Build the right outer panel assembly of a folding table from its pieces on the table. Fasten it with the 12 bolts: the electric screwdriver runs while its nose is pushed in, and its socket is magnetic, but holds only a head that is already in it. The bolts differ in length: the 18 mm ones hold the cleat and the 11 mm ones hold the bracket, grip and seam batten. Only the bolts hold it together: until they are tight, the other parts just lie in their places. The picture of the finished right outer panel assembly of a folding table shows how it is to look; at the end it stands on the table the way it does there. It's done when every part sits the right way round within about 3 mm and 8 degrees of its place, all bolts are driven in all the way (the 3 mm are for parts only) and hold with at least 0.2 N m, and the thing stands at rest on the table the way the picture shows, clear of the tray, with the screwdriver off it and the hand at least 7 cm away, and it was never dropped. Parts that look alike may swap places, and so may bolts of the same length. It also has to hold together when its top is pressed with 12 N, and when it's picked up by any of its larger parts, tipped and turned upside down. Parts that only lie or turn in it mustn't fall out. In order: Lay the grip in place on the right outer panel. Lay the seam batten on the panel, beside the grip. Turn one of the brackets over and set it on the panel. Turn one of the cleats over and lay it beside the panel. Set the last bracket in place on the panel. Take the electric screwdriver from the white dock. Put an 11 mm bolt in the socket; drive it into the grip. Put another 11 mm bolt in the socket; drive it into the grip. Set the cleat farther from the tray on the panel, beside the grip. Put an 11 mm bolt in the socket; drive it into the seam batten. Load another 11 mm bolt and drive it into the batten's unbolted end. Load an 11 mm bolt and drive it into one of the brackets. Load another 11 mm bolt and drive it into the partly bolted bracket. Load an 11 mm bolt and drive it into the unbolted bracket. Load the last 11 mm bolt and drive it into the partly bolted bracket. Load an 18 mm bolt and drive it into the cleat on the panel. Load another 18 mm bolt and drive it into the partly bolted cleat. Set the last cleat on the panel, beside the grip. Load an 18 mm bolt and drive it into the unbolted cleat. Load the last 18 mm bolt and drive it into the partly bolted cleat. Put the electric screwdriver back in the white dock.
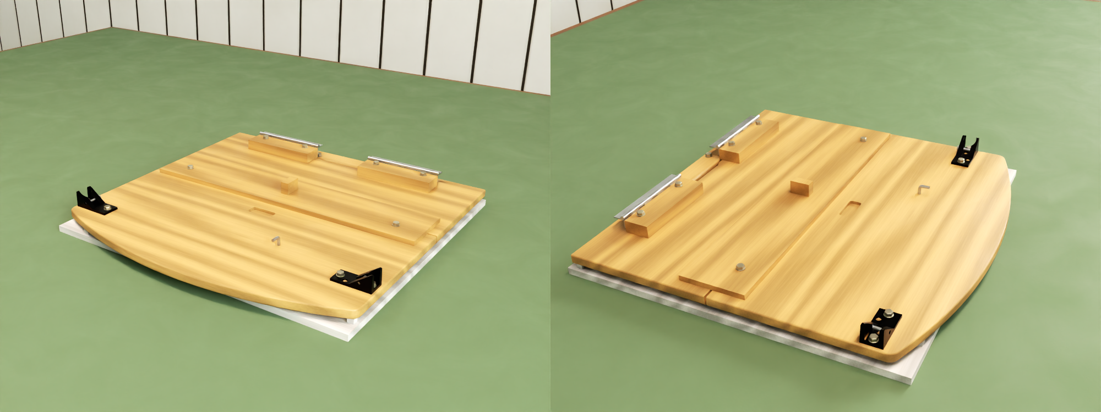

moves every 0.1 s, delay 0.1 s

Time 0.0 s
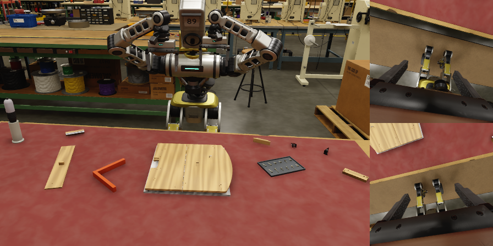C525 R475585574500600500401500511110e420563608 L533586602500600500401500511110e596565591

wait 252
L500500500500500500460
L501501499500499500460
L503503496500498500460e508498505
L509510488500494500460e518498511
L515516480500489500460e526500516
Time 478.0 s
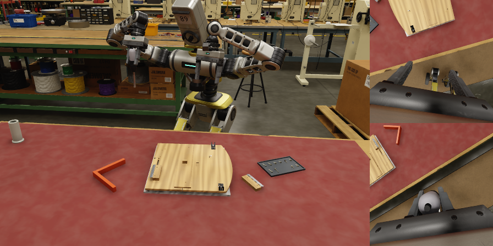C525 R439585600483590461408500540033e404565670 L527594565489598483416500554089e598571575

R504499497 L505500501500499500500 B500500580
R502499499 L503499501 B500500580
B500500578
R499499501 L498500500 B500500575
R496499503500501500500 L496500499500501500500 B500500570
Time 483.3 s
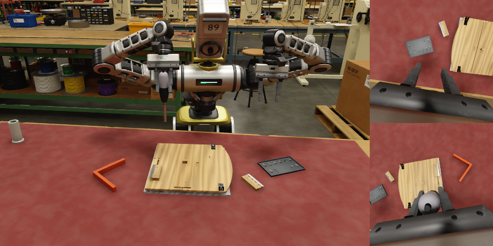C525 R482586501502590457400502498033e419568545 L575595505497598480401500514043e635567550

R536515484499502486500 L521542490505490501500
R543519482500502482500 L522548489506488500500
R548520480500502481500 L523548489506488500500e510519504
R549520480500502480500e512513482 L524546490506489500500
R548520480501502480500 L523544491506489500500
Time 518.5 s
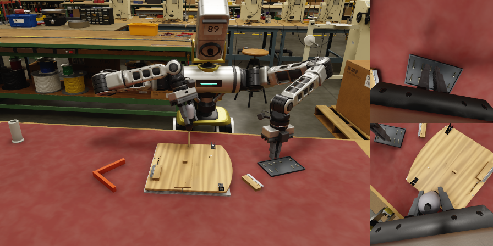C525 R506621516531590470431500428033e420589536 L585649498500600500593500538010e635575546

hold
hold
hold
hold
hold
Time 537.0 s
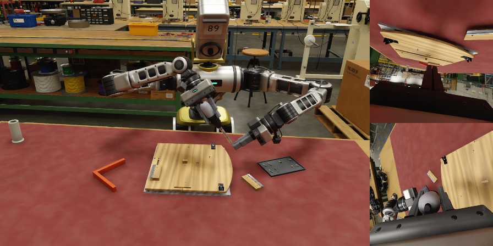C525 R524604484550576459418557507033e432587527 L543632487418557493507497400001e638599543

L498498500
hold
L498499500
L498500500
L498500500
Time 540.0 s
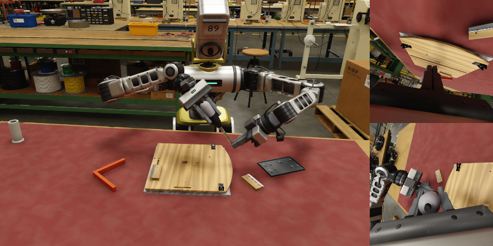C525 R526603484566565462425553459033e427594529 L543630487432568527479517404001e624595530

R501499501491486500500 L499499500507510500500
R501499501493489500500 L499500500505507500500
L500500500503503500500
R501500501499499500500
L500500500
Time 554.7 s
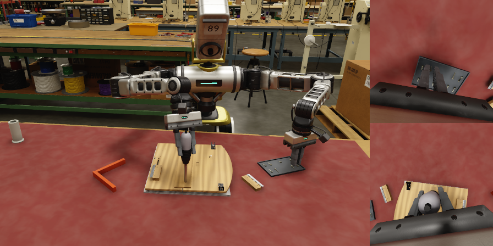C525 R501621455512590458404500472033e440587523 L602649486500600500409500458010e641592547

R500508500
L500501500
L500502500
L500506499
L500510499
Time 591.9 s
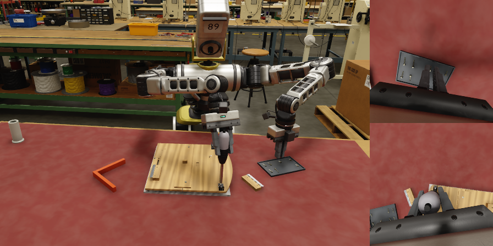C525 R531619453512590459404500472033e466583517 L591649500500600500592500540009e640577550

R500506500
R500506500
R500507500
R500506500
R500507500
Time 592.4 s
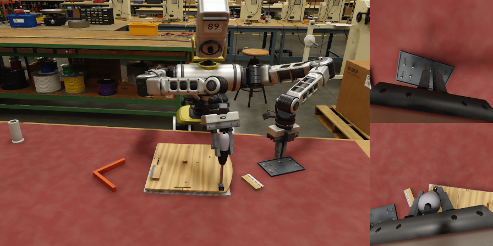C525 R531620453512590459404500472033e466583516 L591649500500600500592500540009e640577550

hold
hold
hold
hold
hold
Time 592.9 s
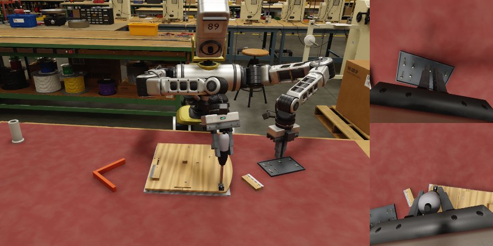C525 R531621453512590459404500472033e466584516 L591649500500600500592500540009e640577550

hold
R499506500
R499507500
hold
hold
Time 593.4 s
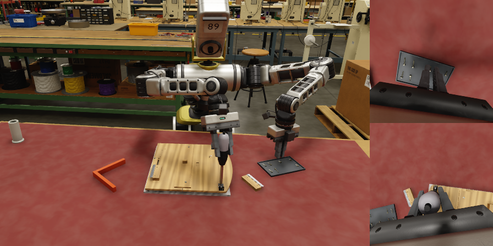C525 R531621453513590458404500471033e465584516 L591649500500600500592500540009e640577550

R500507499
hold
hold
R500507500
hold
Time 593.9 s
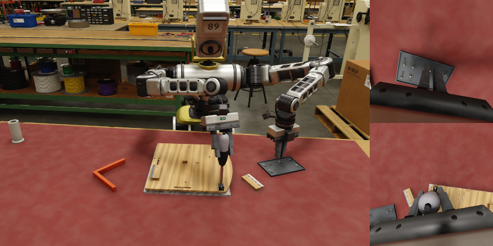C525 R531621453513590459404500471033e465584516 L591649500500600500592500540009e640577550

hold
hold
R500508499
hold
hold
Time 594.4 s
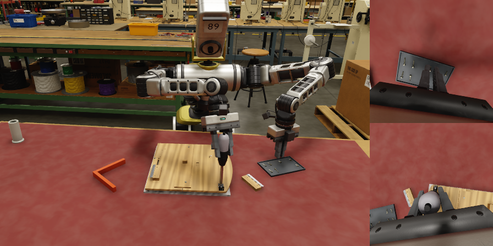C525 R531621453512590459404500471033e465584516 L591649500500600500592500540009e640577550

hold
hold
hold
hold
hold
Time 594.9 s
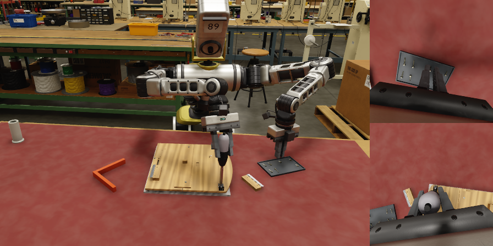C525 R531621453512590459404500471033e465584516 L591649500500600500592500540009e640577550

hold
hold
R500507500
hold
L500502499
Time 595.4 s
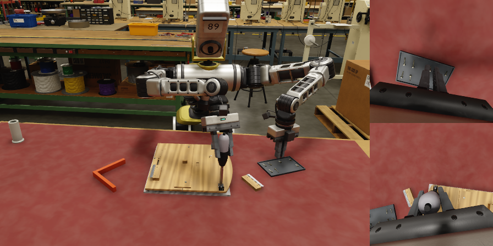C525 R531622453512590458404500472033e465584516 L591649500500600500592500540009e640577550

R499507499 L501504499
R499508499 L501507500500501500500
L500510500
L499511500500501500500
L499509499
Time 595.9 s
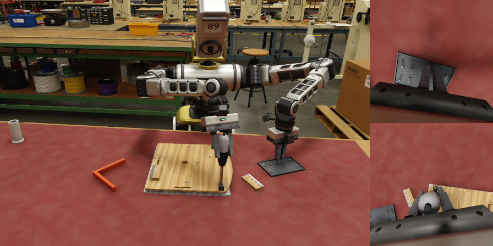C525 R531622453513590459404500471033e465584516 L591653500500600500592500539009e640578549

L500506499e501507499
L500503499
R500508500
hold
L500501500500500500497
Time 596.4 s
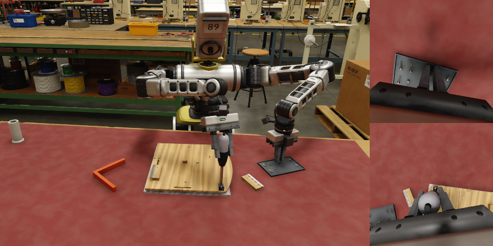C525 R531622453513590458404500471033e465585516 L591655500500600500592500539009e640580549

hold
hold
L500501499500500500497
hold
hold
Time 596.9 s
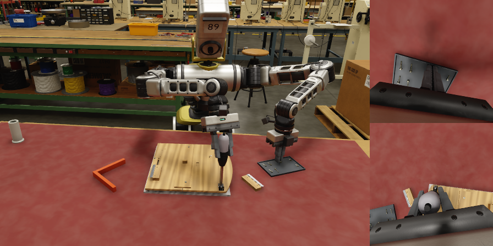C525 R531622453513590458404500471033e465584516 L591655500500600500592500539002e640580549

L500501499500500500509
hold
hold
hold
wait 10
R500506499501499500500 L500500500500500500490
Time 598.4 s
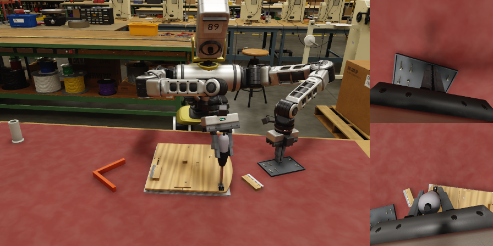C525 R531622453513590458404500472033e465584516 L591655500500600500592500539002e640580549

R500501499500496500500 L500499499
R500497500500495500500 L500496499
R499497500500496500500 L500492500
R499498500 L500489500
R499496500 L500487500
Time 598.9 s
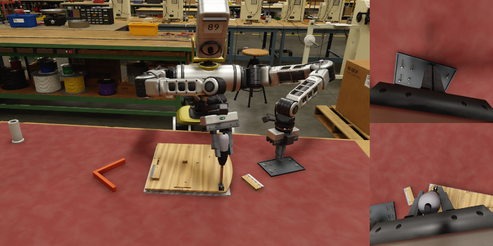C525 R531621453515590460406501466033e464584516 L591652500500600500592500539002e640579549

R500493500 L500488501
R500491500 L500490501
R500493500 L499494501
L499497500
hold
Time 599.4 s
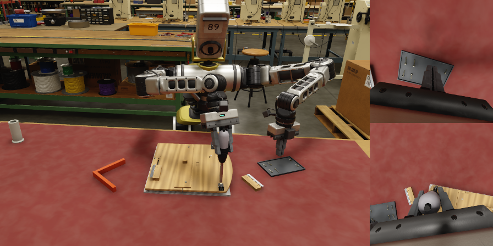C525 R530618453515590459406500466033e465583517 L591647500500600500592500539002e640578551

L500500500
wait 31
R500498501
R500497501 L500498500
R500491501500501499500 L499495500
R500480503500502498500 L498488499500502501500
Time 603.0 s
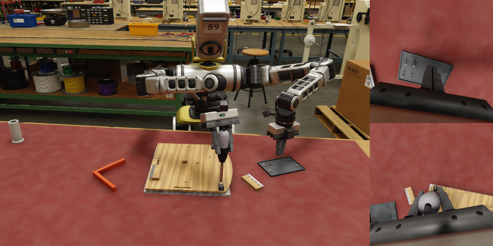C525 R531618453515590459406500466033e465583517 L591647500500600500592500539002e640577551

R499473509500504495500 L494483498500507503500
R497475521501508488500 L488482497498515508500
R494482533503513481500 L480486495496525512500
R491487543505517474500 L474493492494533516500
R490492548506518471500e444513516 L470497491491538519500
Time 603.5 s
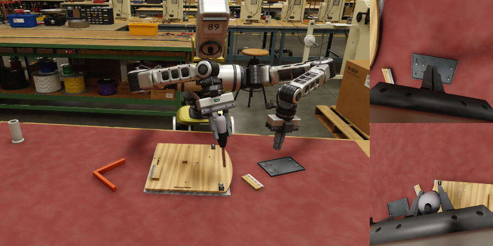C525 R529607462525587459404517478033e455580519 L585639498489599498598511517002e641577551

R490494548508516473500 L469497491488539520500
R492494541507513479500 L470497492485538519500
R495496524505507487500 L471497492482536518500
R498499510503503494500 L471497492480534518500e501514497
L471497492477533518500
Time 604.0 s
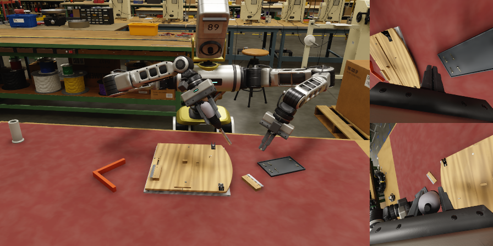C525 R524603483549576458417556505033e433586526 L569638493454589495576537446002e642586550

L470496491474533518500
L471496491471531518500
L472495492472527517500
L474496494475521514500
L476497496481515510500
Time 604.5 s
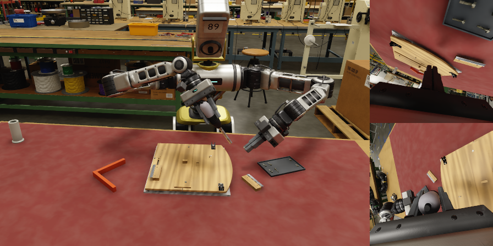C525 R524604483550576459418557507033e432586527 L554636488425566493521514403002e641596547

L482498498490508505500
L488498499496503502500
L493499500
hold
hold
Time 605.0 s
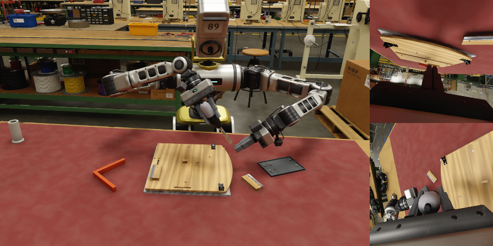C525 R524604483550576459418557507033e432586527 L545634487418557493506497400002e639601544

hold
hold
L500500500
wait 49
L499497500
L497494500
L496493500
L496493501
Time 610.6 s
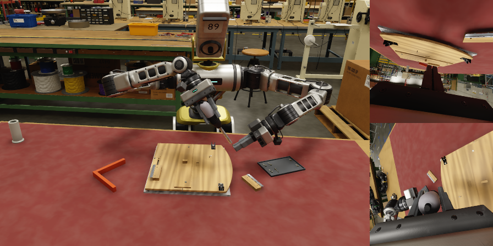C525 R524604483550576459418557507033e432586527 L544633487418557493506497400002e639600544

L497495501
L497497500
L498498499
hold
L499499500
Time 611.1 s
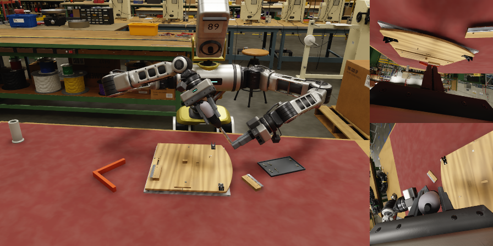C525 R524604483550576459418557507033e432586527 L543631487419558493506497400002e638599543

L498500500
hold
hold
hold
L500499501
hold
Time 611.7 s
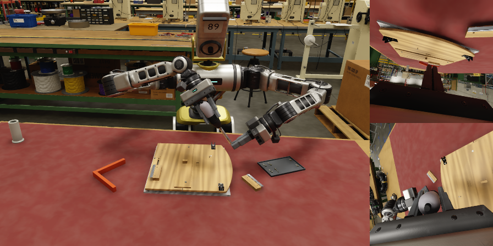C525 R524604483549577459418557507033e432586527 L542631487419558493506497400002e638599543

hold
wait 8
L500499500500500496500
L501498500501500492500
R501499500498498499500 L501498500502501489500e492482492
R501499500496495500500 L501498500503503489500
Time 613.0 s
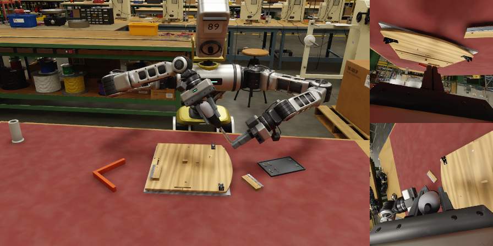C525 R524604483550576459418557507033e432586527 L543631487422562493506497400002e637597542

R501499500493491500500 L500499500505507493500
R502499501491487500500 L500500500506510497500
R501499500490485499500 L499499500507511500500
R501498501490484499500 L499498500508511501500
R502499501490484500500 L499499500508511501500
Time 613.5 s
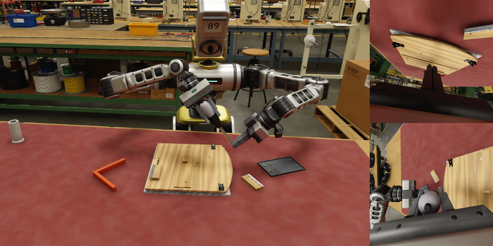C525 R525603484558570458419557484033e429589528 L543630487430571509493506400001e630593535

R502499501490484500500 L500499500507511501500
R502499501490485500500 L499499500507510500500
R502499501490485500500 L499499500507510500500
R502499502490485500500 L499500500507510500500
R502500501491486499500 L500500500507509501500
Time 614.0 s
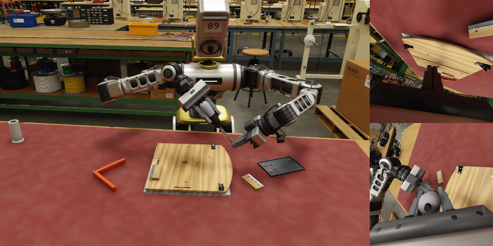C525 R526602484569562463429551452033e426594530 L543630487434567533473520406001e620595528

R501500501495491499500 L500500500504506501500
hold
R501499501500499500500
L500499500500500500500
hold
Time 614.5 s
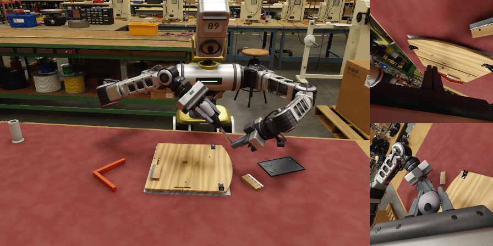C525 R526602484574559468436546438033e425597531 L543630487437564543464526410002e615596525

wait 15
L499500500500500500514
L499500500500500500512
hold
hold
hold
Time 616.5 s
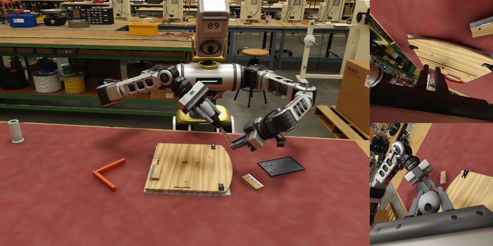C525 R526602484574559468437546438033e425597530 L543630487437565543464526410016e615596525

hold
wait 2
L501500500
L505500498
L509499496
L515497494
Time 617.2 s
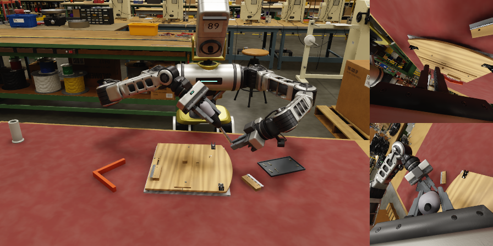C525 R526602484574559468436546438033e425597530 L543630487437565543464526410014e615596525

L517495493
R500500498500501501500 L512495495
R501501494500502503500 L506496496501500499496
R503503483502504508500 L509494495501498498500
R504505470503508513500 L515493494503495494500
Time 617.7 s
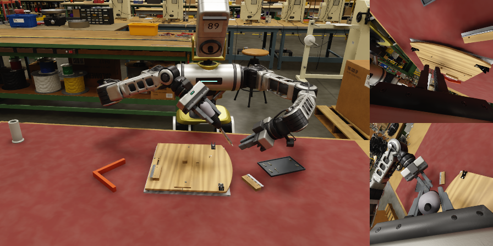C525 R526603483572561467435545439033e426596530 L550628484437565544465526410009e615595525

R506506458504511518500 L523497496507488486500
R505506452504513522500 L528503501510480477500
R505505451503514523500 L532507505512474472500e519479513
R504505454503514521500 L534510508512469469500
R503508459502512519500 L536512508511465468500
